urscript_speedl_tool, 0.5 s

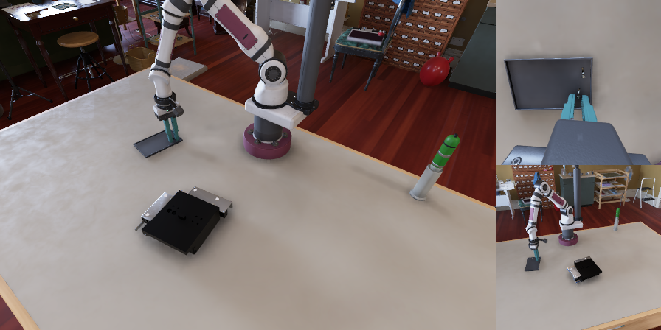R -264 637 822, -1 100 0, 81 0 59, 12. Camera 652, 1 68 73, 100 -1 0

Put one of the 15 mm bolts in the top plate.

speedl(in_tool([-0.001, 0.001, 0.001, 0.00, 0.00, 0.00]), a=5)
rq_move(254)
